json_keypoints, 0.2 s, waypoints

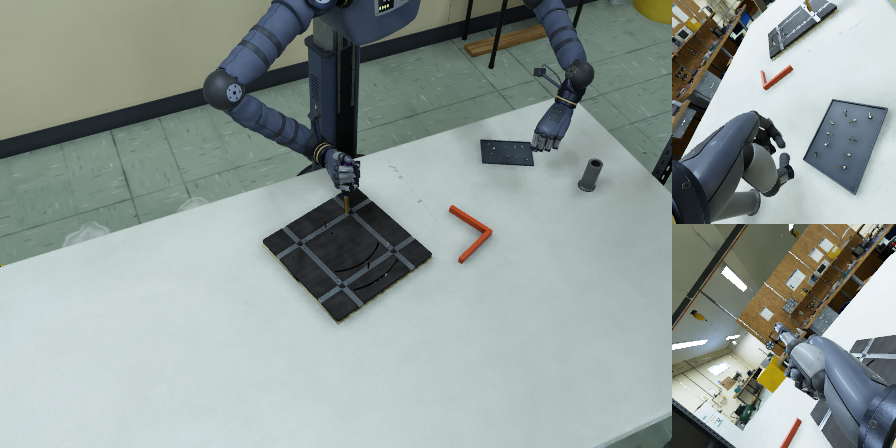R 418 -324 208, 83 55 13, 52 -83 18, 0, tips 67 95 80, 22 35 69, 5 30 60, -11 27 56, -28 41 72. L 557 189 72, 0 0 -100, -22 98 0, 1, tips 17 -35 106, 18 -59 108, 7 -44 74, -10 -40 66, -21 -39 60. Base. Camera 1246 -1119 1369, -49 41 -77, 64 77 0
{"right": {"points": [318.5, -389.5, 191.9, 412.7, -315.8, 205.8, 423.1, -332.5, 209.4], "thumb": [66.8, 94.6, 79.9], "index": [21.6, 35.3, 68.6], "middle": [5.5, 30.2, 60.1], "ring": [-11.0, 27.0, 56.4], "little": [-27.9, 41.4, 72.1]}, "left": {"points": [557.3, 188.5, 192.0, 555.1, 198.7, 72.0, 559.7, 178.4, 72.0], "thumb": [17.4, -35.4, 106.1], "index": [18.2, -58.9, 108.1], "middle": [6.7, -43.6, 73.7], "ring": [-10.1, -40.4, 65.9], "little": [-21.2, -38.7, 59.8]}, "base": [0.0, 0.0, 0.000]}

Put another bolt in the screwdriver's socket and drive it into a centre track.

{"right": {"points": [315.2, -389.8, 190.3, 409.4, -316.0, 203.6, 419.8, -332.7, 207.2], "thumb": [64.0, 96.0, 80.1], "index": [21.7, 35.9, 65.4], "middle": [5.3, 32.4, 58.6], "ring": [-11.7, 28.5, 53.9], "little": [-27.9, 41.2, 70.5]}, "left": {"points": [557.1, 188.6, 192.0, 555.0, 198.8, 72.1, 559.5, 178.5, 72.0], "thumb": [18.0, -35.7, 106.0], "middle": [6.6, -43.7, 73.9], "little": [-21.0, -39.0, 59.1]}}
